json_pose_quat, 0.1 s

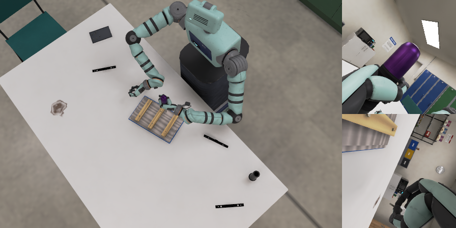R 563 -155 109, 43 -81 -40, 90 43 9, 0, tips 15 33 90, 16 44 91, 6 37 59. L 473 74 307, -27 -95 12, -96 26 -12, 0, tips 31 -53 86, 16 -28 62, 5 -27 61. Base. Camera 830 697 1909, -19 -29 -94, -76 64 -5
{"right": {"position": [0.563, -0.155, 0.109], "rotation": [0.484, 0.466, 0.694, -0.259], "gripper": 0.000, "thumb": [0.015, 0.033, 0.090], "index": [0.016, 0.044, 0.091], "middle": [0.006, 0.037, 0.059]}, "left": {"position": [0.473, 0.074, 0.307], "rotation": [0.569, 0.367, -0.551, 0.487], "gripper": 0.000, "thumb": [0.031, -0.053, 0.086], "index": [0.016, -0.028, 0.062], "middle": [0.005, -0.027, 0.061]}, "base": [0.000, 0.000, 0.000]}

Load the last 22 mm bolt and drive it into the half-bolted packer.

{"right": {"position": [0.555, -0.155, 0.119], "rotation": [0.532, 0.386, 0.706, -0.263], "gripper": 0.001, "thumb": [0.016, 0.034, 0.089], "index": [0.017, 0.042, 0.091], "middle": [0.006, 0.037, 0.058]}, "left": {"position": [0.472, 0.074, 0.308], "rotation": [0.568, 0.369, -0.553, 0.485], "thumb": [0.028, -0.063, 0.080], "index": [0.018, -0.038, 0.043], "middle": [0.005, -0.037, 0.047]}}
